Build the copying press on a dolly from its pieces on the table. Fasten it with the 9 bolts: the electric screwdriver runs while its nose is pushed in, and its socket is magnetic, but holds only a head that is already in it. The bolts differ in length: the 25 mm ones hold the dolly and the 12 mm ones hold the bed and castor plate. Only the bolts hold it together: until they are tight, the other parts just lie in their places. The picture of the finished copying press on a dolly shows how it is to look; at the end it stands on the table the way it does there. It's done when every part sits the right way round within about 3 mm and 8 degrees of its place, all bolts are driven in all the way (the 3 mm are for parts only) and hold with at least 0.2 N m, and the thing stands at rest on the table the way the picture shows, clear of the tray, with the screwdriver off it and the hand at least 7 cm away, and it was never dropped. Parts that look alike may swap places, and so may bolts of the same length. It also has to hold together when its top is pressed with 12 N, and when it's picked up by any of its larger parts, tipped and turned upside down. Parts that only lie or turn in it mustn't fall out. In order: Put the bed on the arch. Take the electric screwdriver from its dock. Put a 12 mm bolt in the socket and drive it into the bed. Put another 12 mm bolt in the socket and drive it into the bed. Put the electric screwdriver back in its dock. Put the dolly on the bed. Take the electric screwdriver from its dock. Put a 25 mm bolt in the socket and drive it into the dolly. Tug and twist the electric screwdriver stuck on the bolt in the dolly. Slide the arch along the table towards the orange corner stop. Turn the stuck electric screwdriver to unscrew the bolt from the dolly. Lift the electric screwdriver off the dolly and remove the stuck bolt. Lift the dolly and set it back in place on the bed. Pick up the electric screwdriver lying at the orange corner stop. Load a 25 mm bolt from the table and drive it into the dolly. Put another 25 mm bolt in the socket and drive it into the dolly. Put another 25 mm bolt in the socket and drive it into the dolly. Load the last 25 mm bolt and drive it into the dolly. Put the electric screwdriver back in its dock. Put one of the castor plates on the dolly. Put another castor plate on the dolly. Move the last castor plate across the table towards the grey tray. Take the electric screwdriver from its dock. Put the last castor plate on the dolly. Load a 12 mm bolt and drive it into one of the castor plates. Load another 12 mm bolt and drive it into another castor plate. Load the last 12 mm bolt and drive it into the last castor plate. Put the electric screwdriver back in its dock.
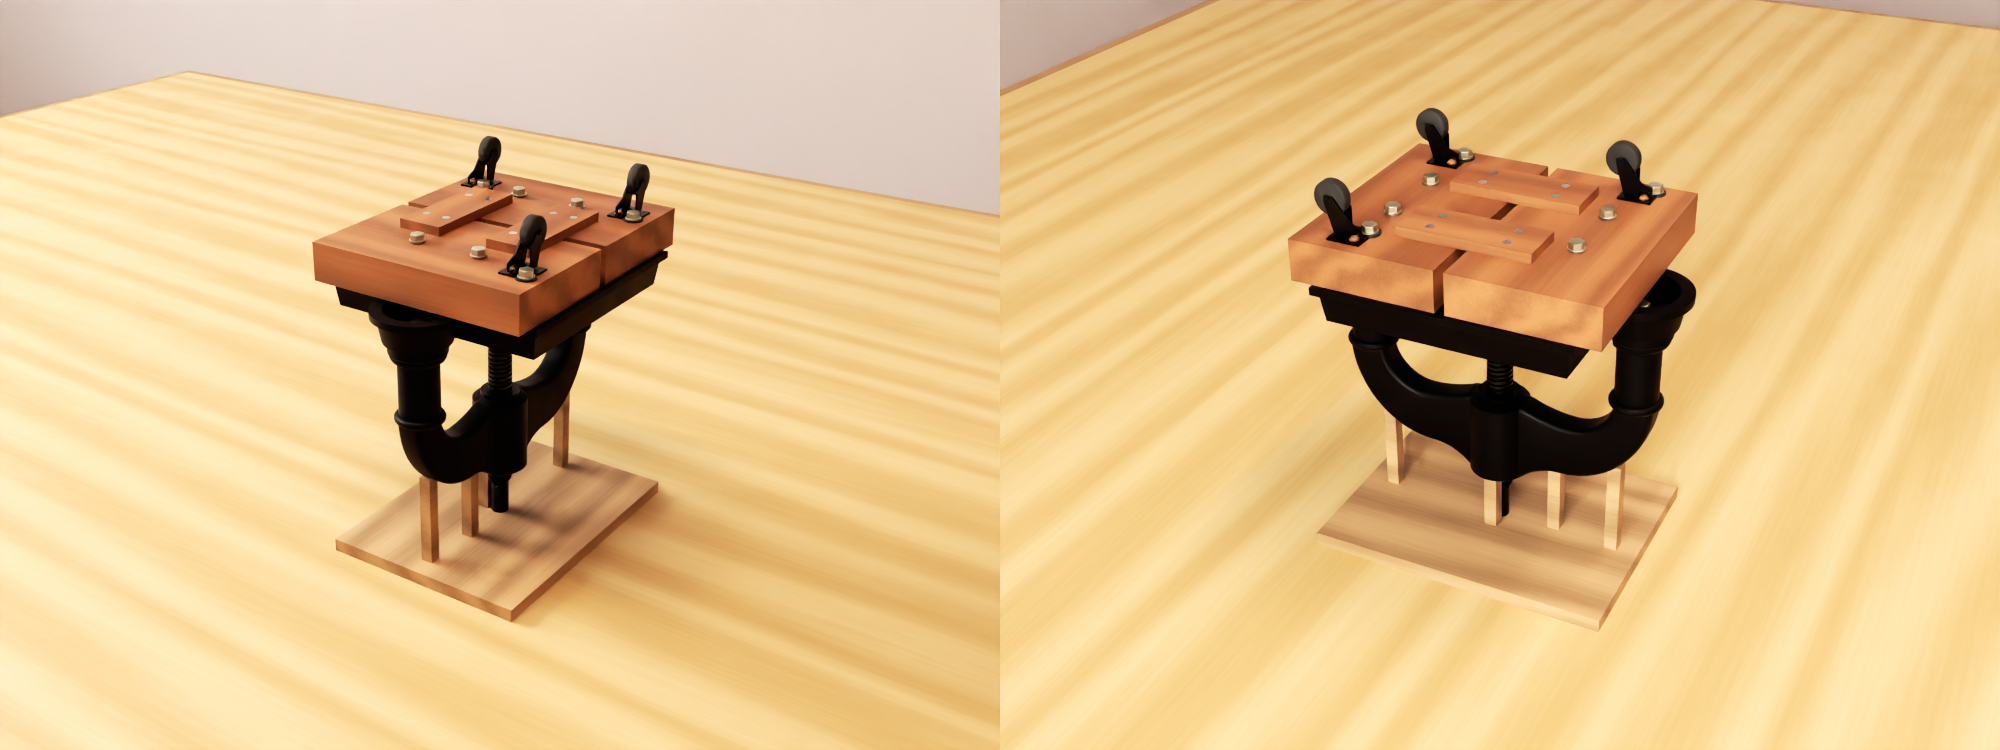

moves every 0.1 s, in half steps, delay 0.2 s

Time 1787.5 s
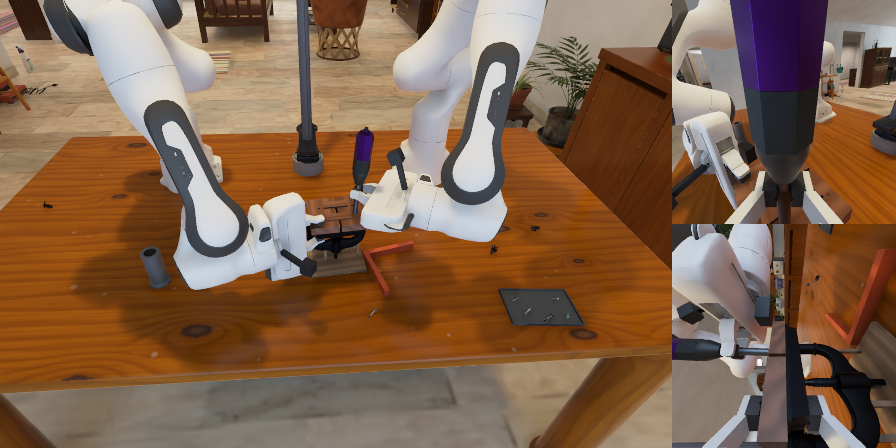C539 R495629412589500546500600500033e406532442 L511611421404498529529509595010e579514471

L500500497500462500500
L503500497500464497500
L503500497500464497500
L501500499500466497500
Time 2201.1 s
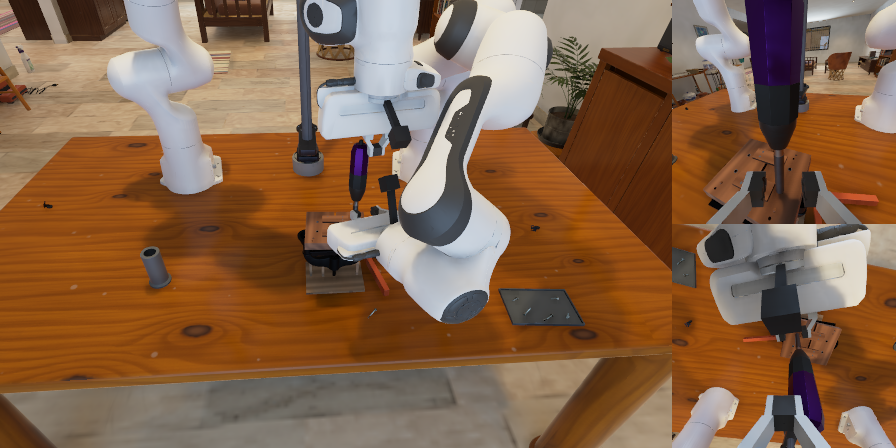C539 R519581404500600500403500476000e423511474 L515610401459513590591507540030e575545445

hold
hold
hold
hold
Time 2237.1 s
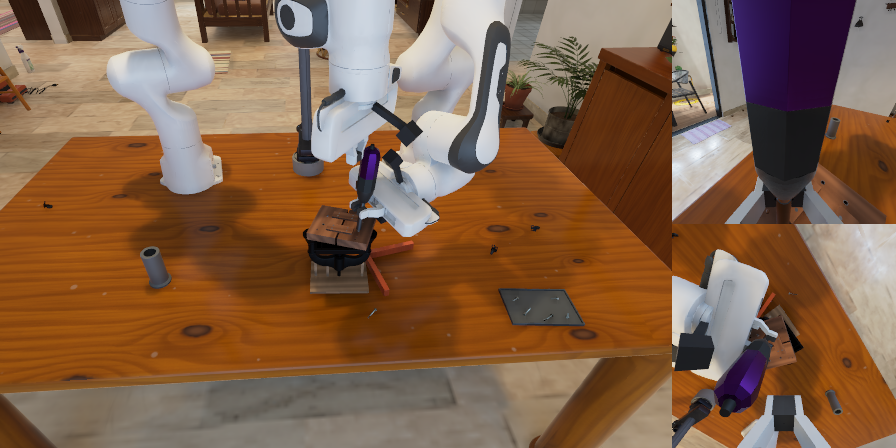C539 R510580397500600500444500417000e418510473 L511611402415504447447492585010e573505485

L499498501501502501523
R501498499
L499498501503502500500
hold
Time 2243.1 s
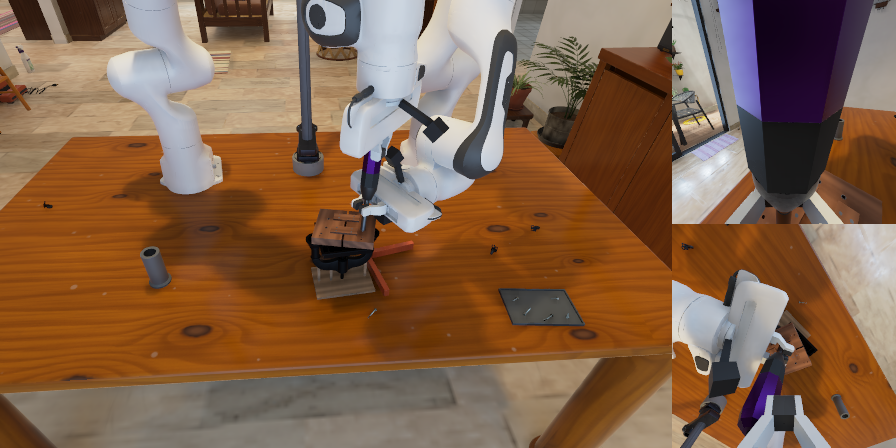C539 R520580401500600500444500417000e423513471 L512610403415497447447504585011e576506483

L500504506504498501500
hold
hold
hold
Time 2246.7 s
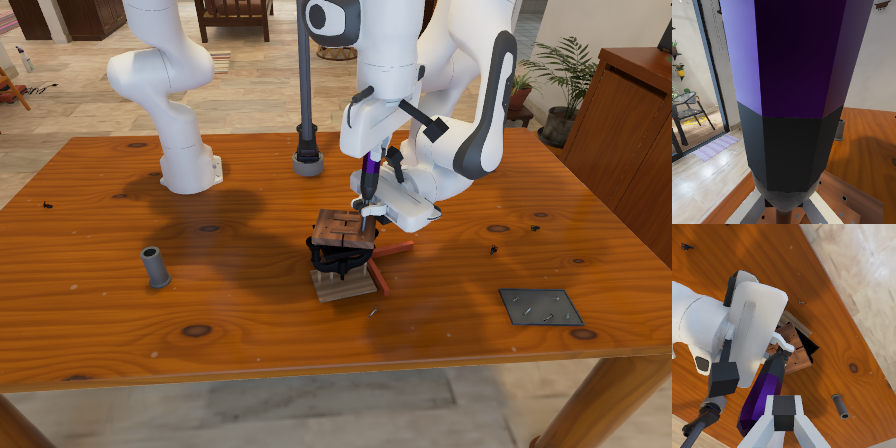C539 R520580401500600500444500417000e423513471 L512610403415497447447504585011e576506483

hold
hold
hold
hold
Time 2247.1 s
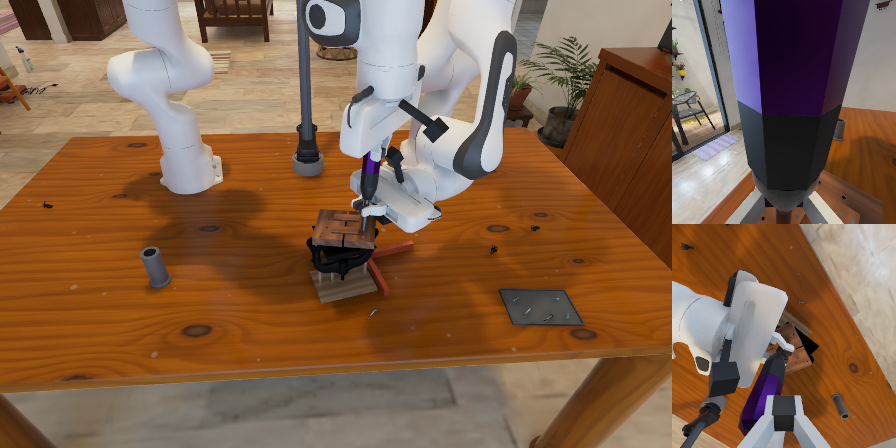C539 R520580401500600500444500417000e423513471 L512610403415497447447504584011e576506483

hold
hold
hold
hold
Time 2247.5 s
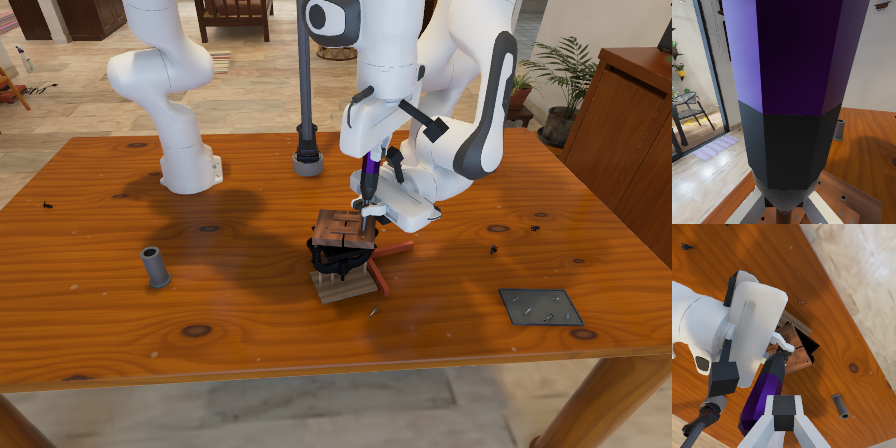C539 R520580401500600500444500417000e423513471 L512610403415497447447504585011e576506483

hold
hold
hold
hold
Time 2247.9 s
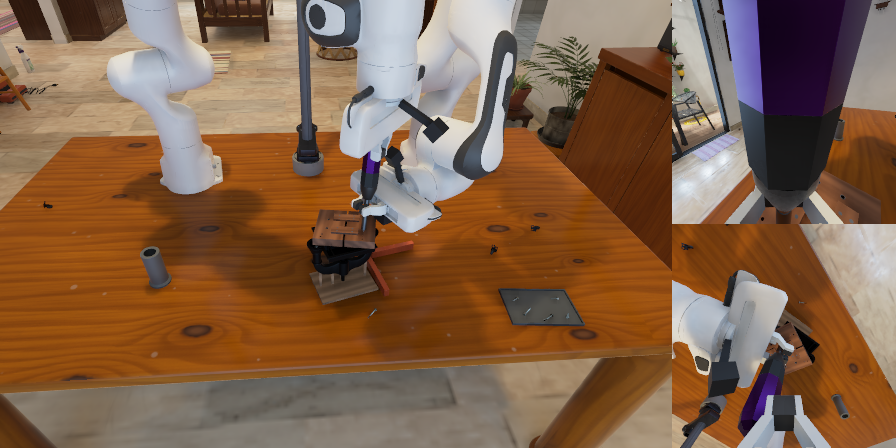C539 R520580401500600500444500417000e423513471 L512610403415497447447504585011e576506483

hold
L496504504
L496504504
L493504504
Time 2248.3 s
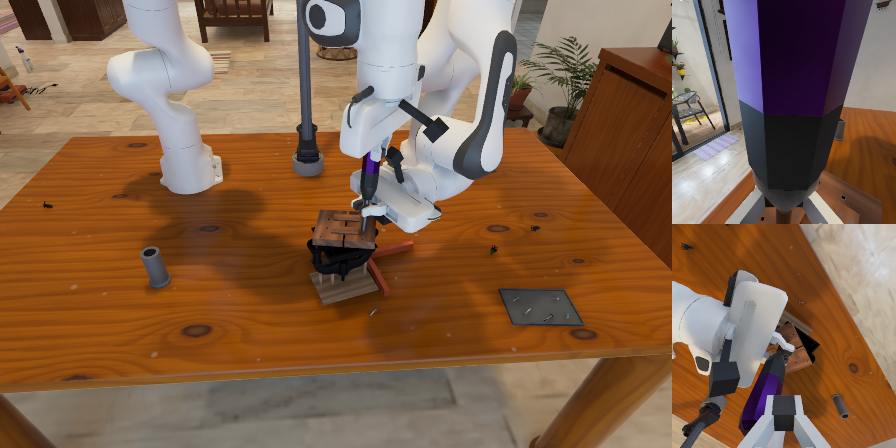C539 R520580401500600500444500417000e423513471 L512610402415497447447504585011e576506483

L494506503504500501529
hold
L497506506
hold
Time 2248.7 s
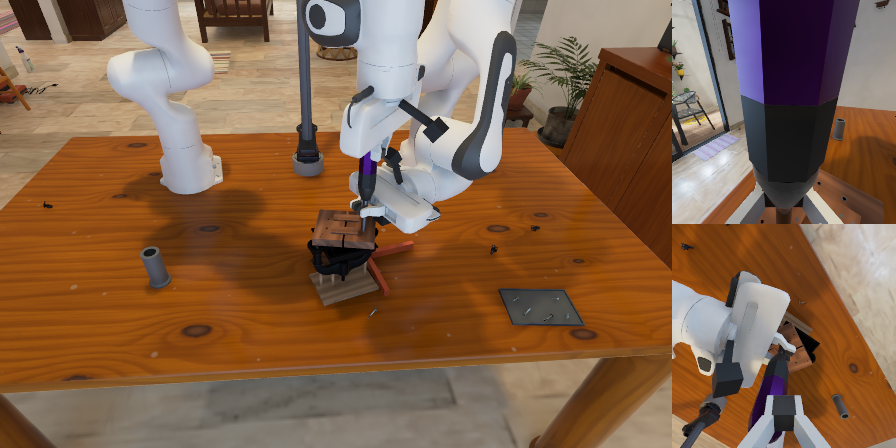C539 R520580401500600500444500417000e423513471 L512610402415497447447504585011e576506482

hold
hold
L503500500
L507498504
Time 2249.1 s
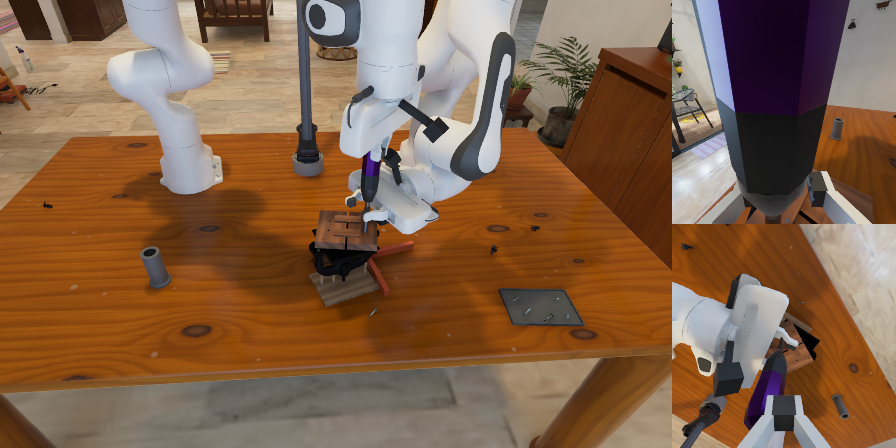C539 R520580401500600500444500417000e423513471 L511611403415498447447502585040e576507482

L509498506
hold
L501500499
hold
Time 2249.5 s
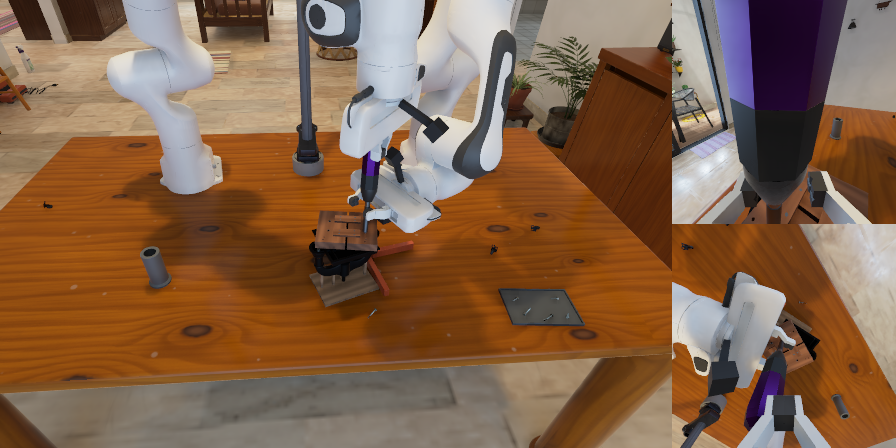C539 R520580401500600500444500417000e423513471 L512610404415498447447502585040e576506483

L500500500
hold
hold
hold
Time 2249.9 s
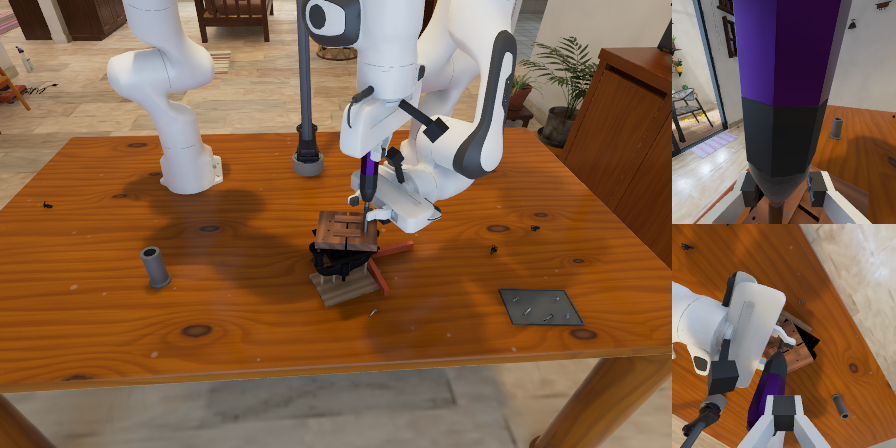C539 R520580401500600500444500417000e423513471 L513610404415498447447502585040e576506483

hold
hold
hold
hold
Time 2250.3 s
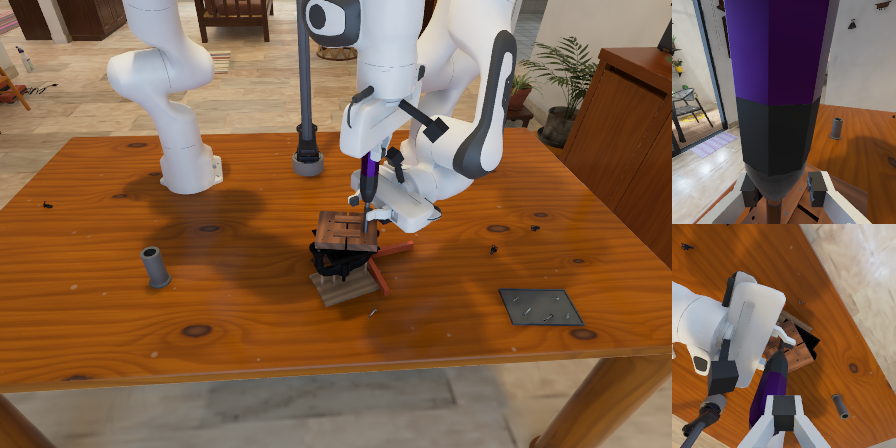C539 R520580401500600500444500417000e423513471 L513610404415498447447502585040e576506483

hold
hold
hold
hold
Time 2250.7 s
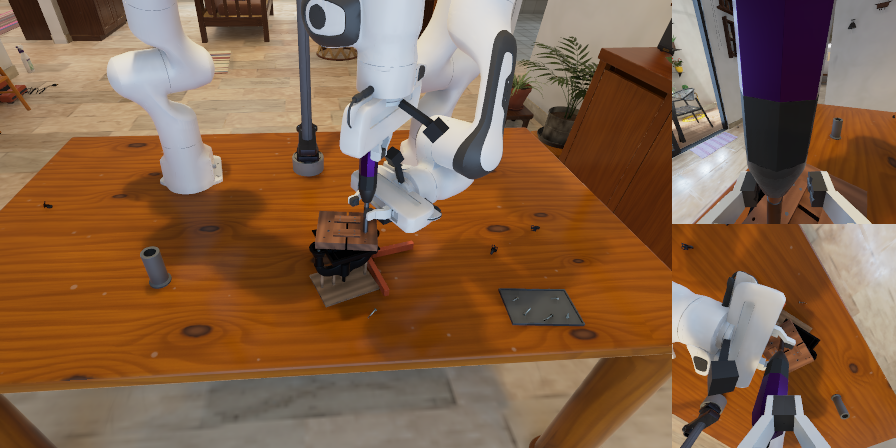C539 R520580401500600500444500417000e423513471 L513610404415498447447502585040e576506483

hold
hold
hold
hold
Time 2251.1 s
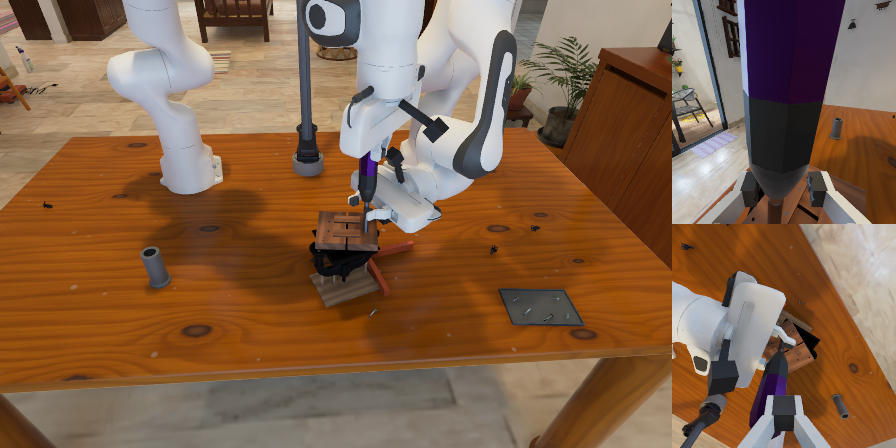C539 R520580401500600500444500417000e423513471 L513610404415498447447502585040e576506483

hold
hold
hold
hold
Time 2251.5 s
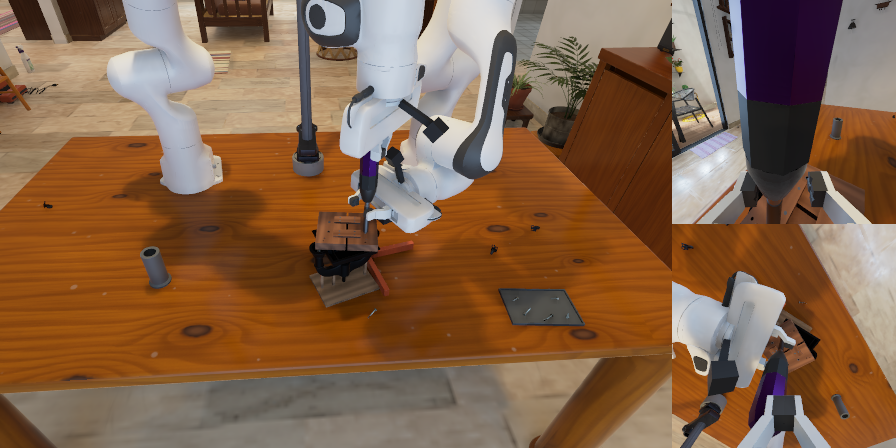C539 R520580401500600500444500417000e423513471 L513610404415498447447502585040e576506483

hold
hold
hold
hold
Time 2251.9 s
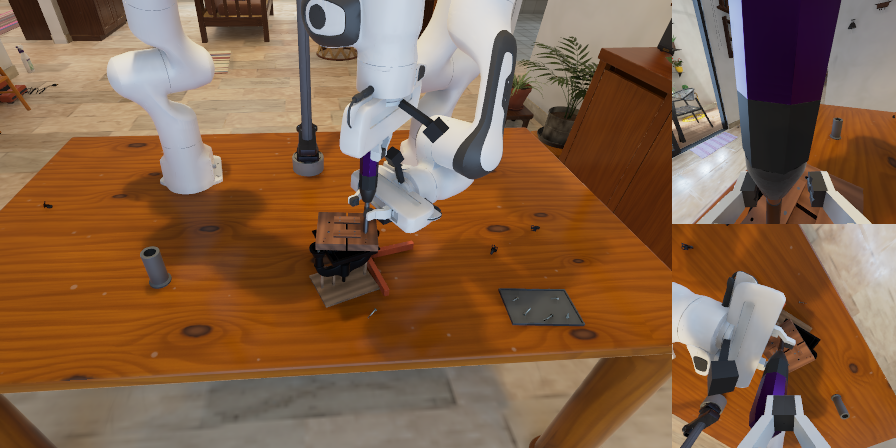C539 R520580401500600500444500417000e423513471 L513610404415498447447502585040e576506483

hold
hold
hold
hold
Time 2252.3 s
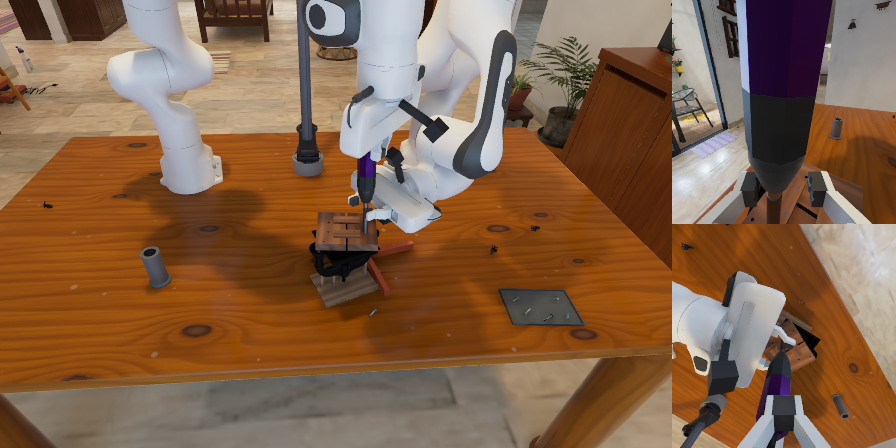C539 R520580401500600500444500417000e423513471 L513610404415498447447502585040e576506483

hold
L500500500501500501503
hold
L500500500500502500495
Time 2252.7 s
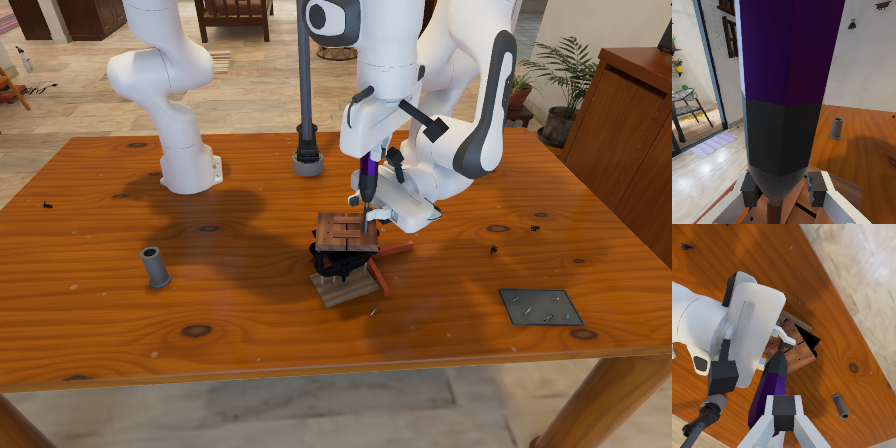C539 R520580401500600500444500417000e423513471 L513610404415498447447502585042e576506483

L501500501499508499500
L501500501497516497500
L504500501497526497500
L504500501497536497500
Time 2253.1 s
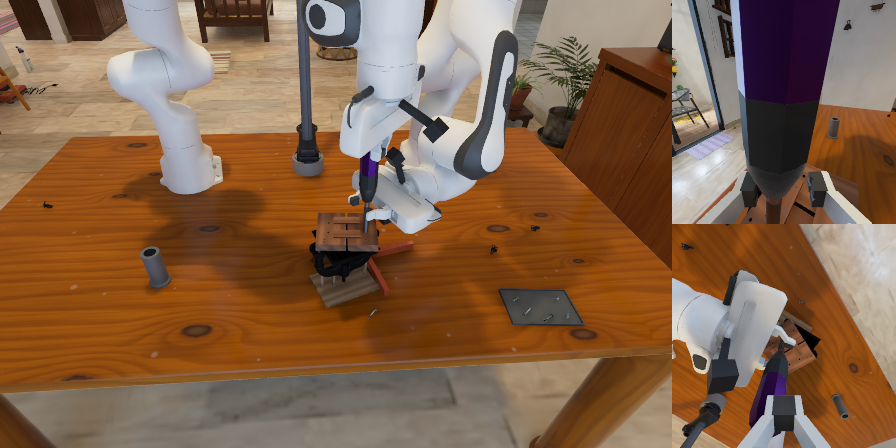C539 R520580401500600500444500417000e423513471 L513610404413498451451502587037e577506483

L506500503496540496500
L506502503497540494500
L506500503497540494500
L509500503497540494500
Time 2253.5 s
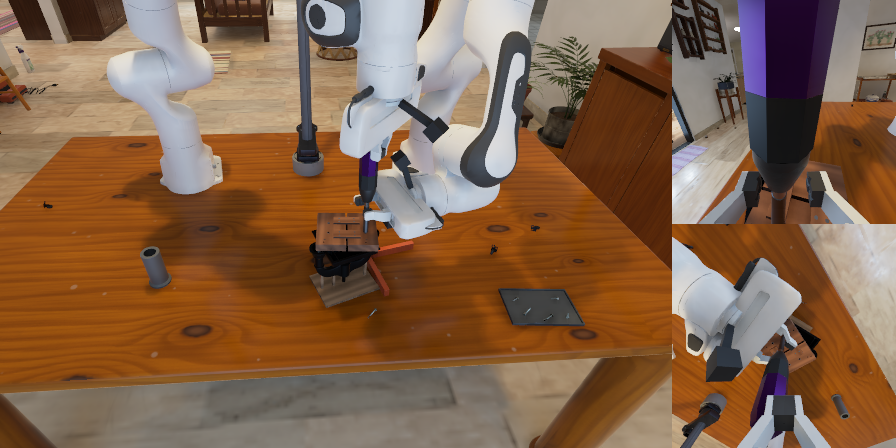C539 R520580401500600500444500417000e423513471 L514610404403500475475506597037e580509479

L506500503497540497500
L504500501497538497500
L501500501497538494500
L501500501497540494500
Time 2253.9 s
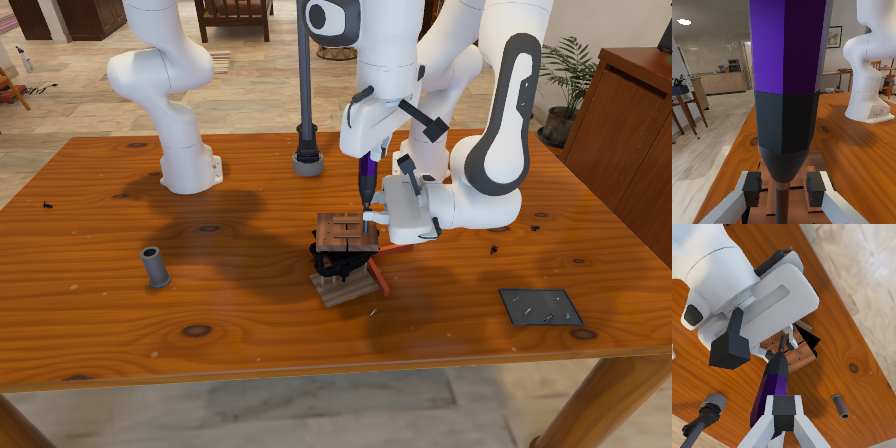C539 R520580401500600500444500417000e423513471 L515611405400502505505508600037e584513473

L501502501499540496500
L501502501497538497500
L501498501496538496500
L501500501497538494500
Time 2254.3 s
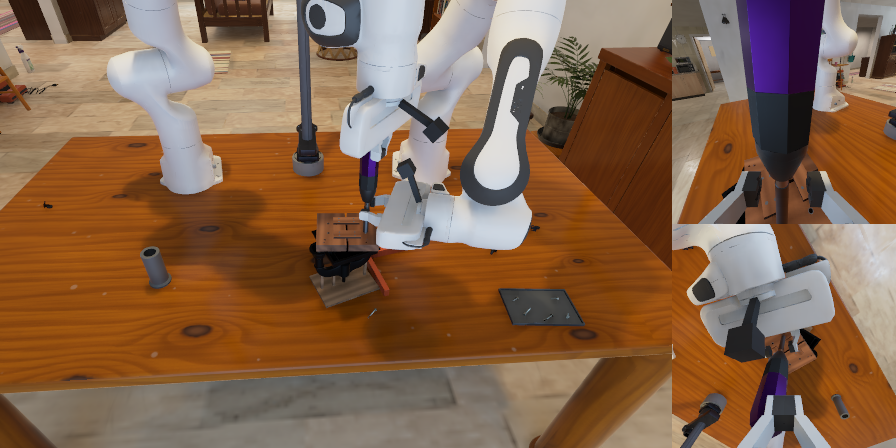C539 R520580401500600500444500417000e423513471 L515611405406507533534509594037e585518467

L500500503497540494500
L501502501499540496500
L500500500499540496500
L501500501499538496500
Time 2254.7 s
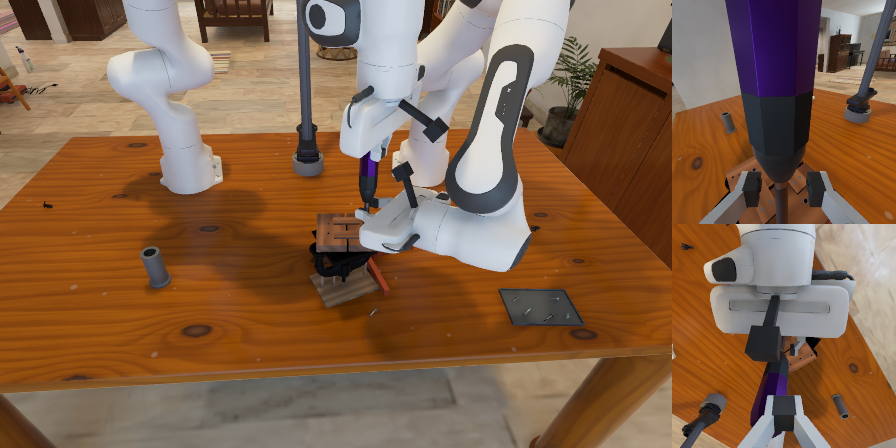C539 R520580401500600500444500417000e423513471 L516611406422512562563509577037e584526458

L501498501499538496500
L503500500499538496500
L500500500499532496500
L499500501500524497500
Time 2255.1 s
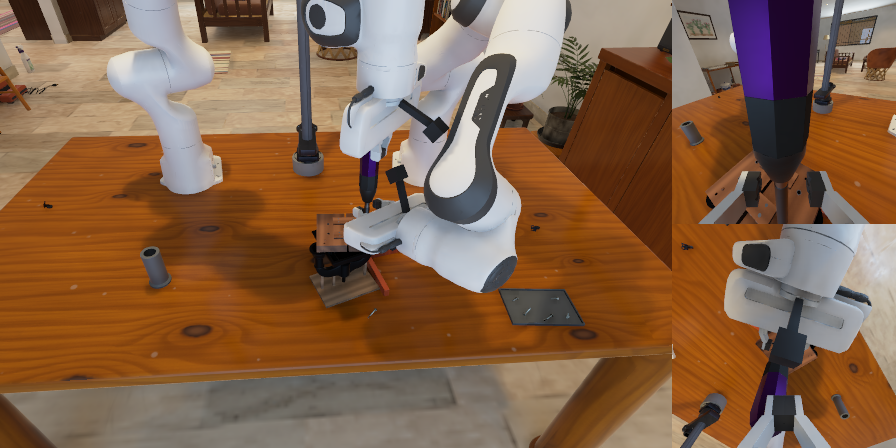C539 R520580401500600500444500417000e423513471 L517611406444515581583507556037e581534452

hold
hold
hold
hold
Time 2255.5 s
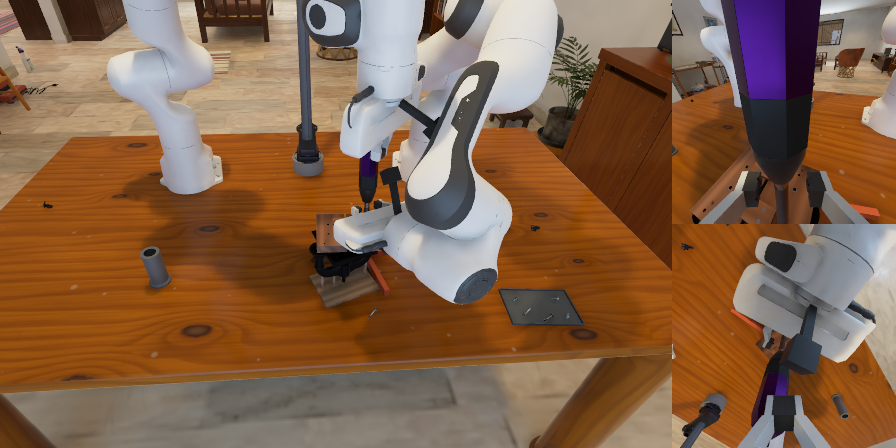C539 R520580401500600500444500417000e423513471 L517611406453516587588505547037e579537450

hold
hold
hold
hold
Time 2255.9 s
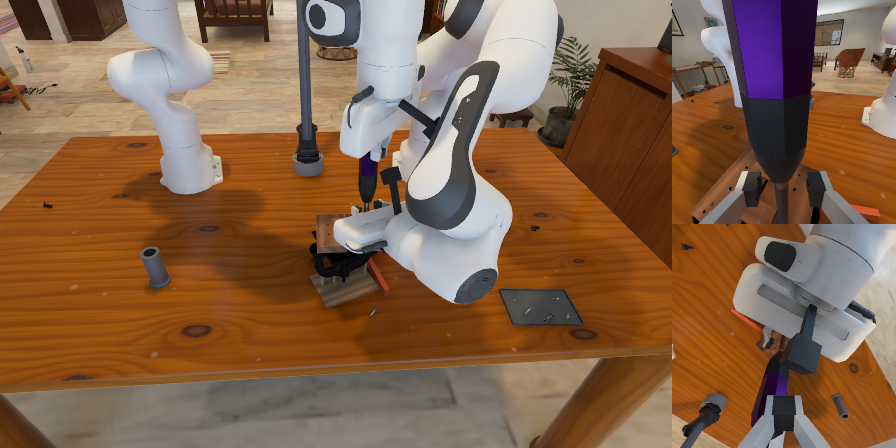C539 R520580401500600500444500417000e423513471 L516611406453516587588505547037e579537450

hold
hold
hold
hold
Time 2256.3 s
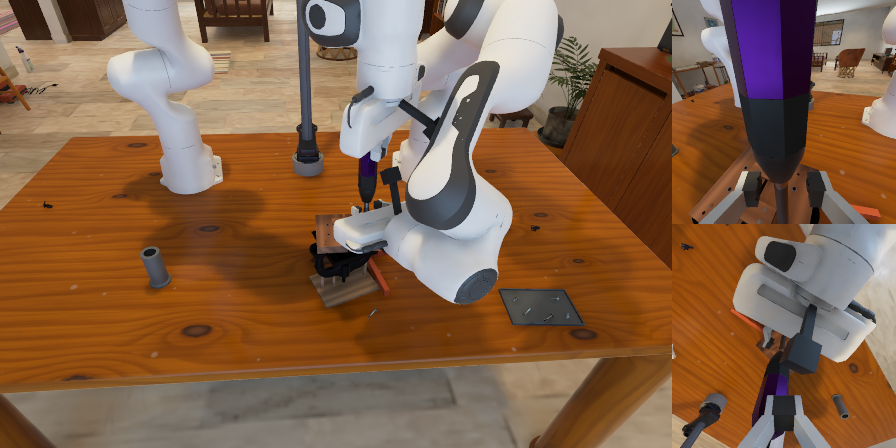C539 R520580401500600500444500417000e423513471 L516611406453516587588506547037e579537450

hold
hold
hold
hold
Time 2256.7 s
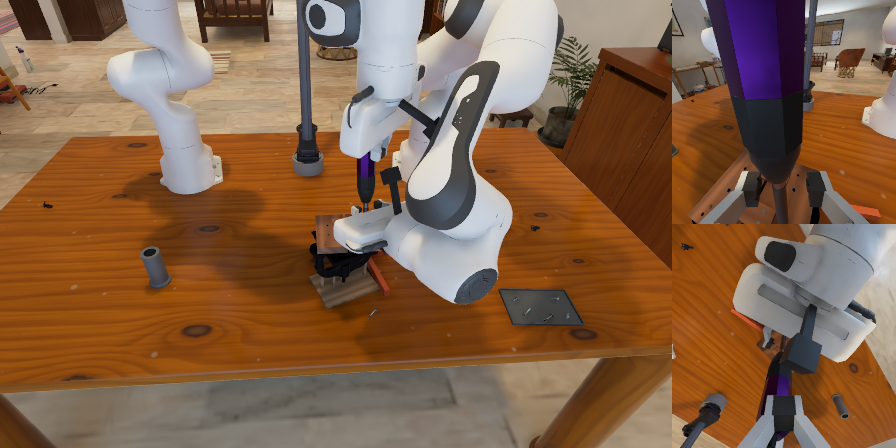C539 R520580401500600500444500417000e423513471 L516611406453516587588506547037e579537450

hold
hold
hold
hold
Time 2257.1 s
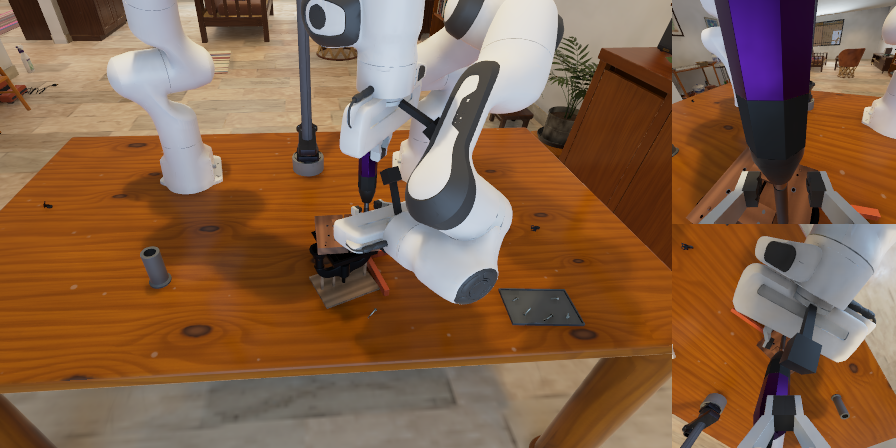C539 R520580401500600500444500417000e423513471 L516611406453516587588506547037e579537450

hold
hold
hold
hold
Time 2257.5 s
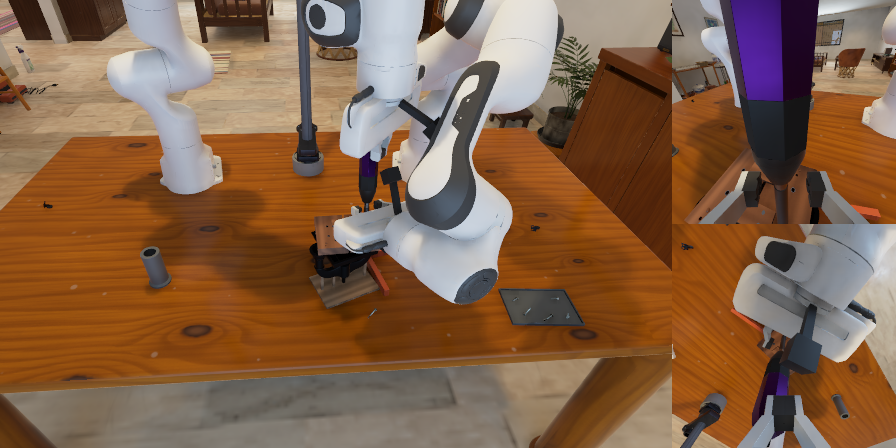C539 R520580401500600500444500417000e423513471 L516611406453516587588506547037e579537450

hold
hold
hold
hold
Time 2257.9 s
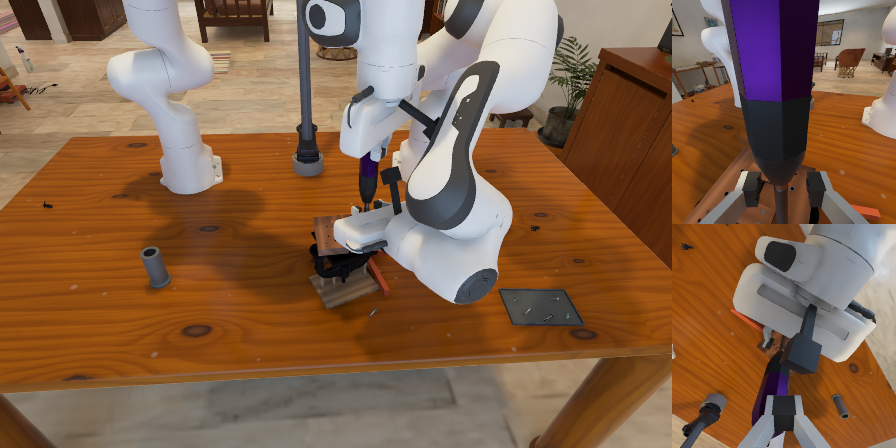C539 R520580401500600500444500417000e423513471 L516611406453516587588506547037e579537450

hold
hold
hold
hold
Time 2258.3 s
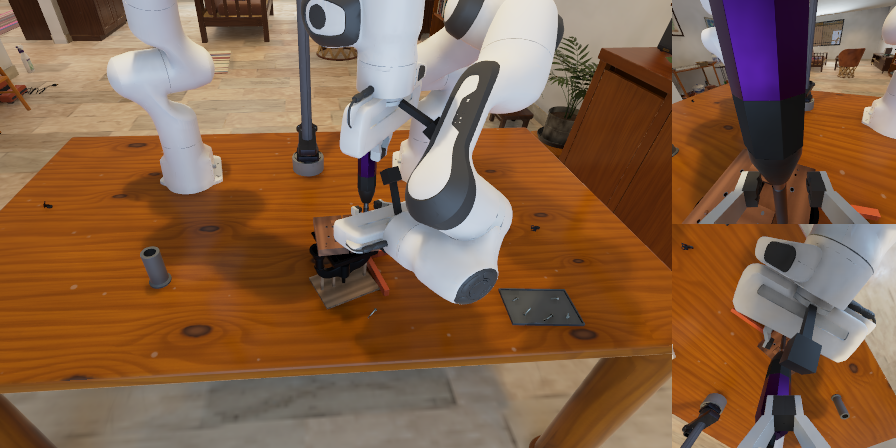C539 R520580401500600500444500417000e423513471 L516611406453516587588506547037e579537450

hold
R504500507
R516500527 L497500500501502499500
R524498541 L496500501501502496462
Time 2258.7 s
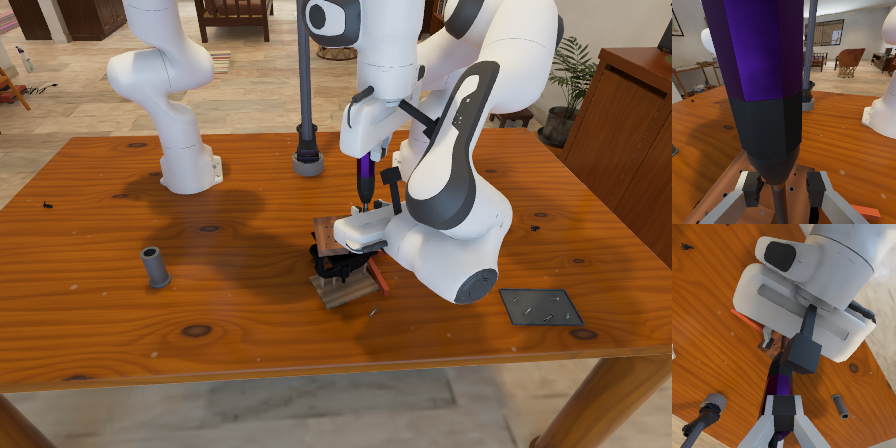C539 R520580401500600500444500417000e423513471 L516611406453516587588506547037e579537450

R516498530
R504498510 L499500501501500499500
hold
R500500500
